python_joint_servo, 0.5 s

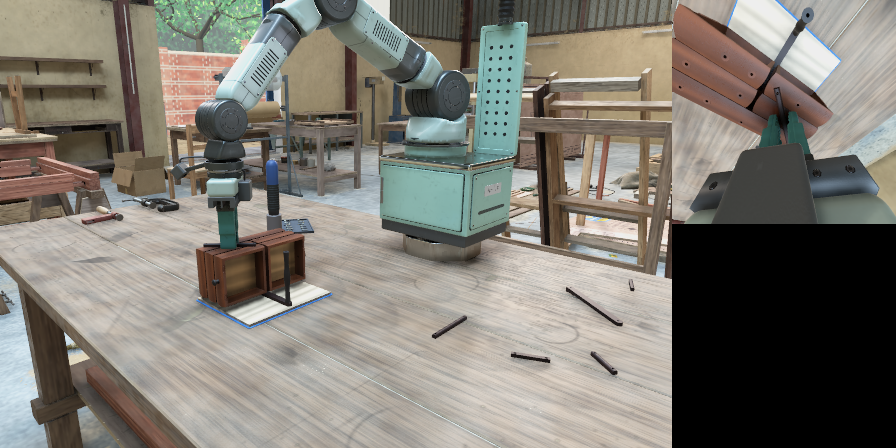R joints 11 54 5 86 -6 41 -141, 549 -110 121, 0 1 -100, 68 73 1, 15. Camera 1030 668 389, -68 -69 -26, -71 70 -1
arm.servo_j([0.198, 0.937, 0.082, 1.501, -0.102, 0.707, -2.465])
arm.gripper.move(0.015)

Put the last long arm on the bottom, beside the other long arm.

arm.servo_j([0.172, 0.853, 0.084, 1.537, -0.082, 0.759, -2.498])
arm.gripper.move(0.026)
